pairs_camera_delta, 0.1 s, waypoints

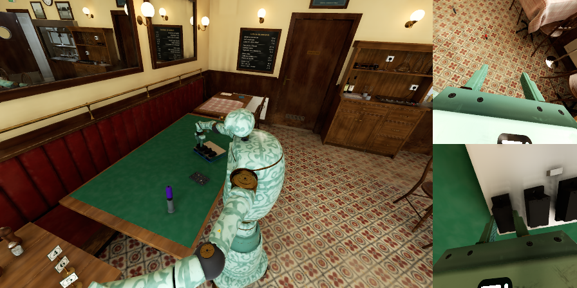R -161 8 1774, -5 85 52, 67 41 -61, 33. L -212 582 431, 41 91 -10, -78 29 -55, 71. Base. Camera 996, 4 -85 -52

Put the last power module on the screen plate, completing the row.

R: position x=+0 y=+1 z=+1 rotation rx=+0.0 ry=+0.4 rz=+0.2 grip=-9 | L: position x=+0 y=+0 z=+0 rotation rx=+0.2 ry=-0.7 rz=-0.3 | base forward=+0 left=+0 turn_left=+0.0
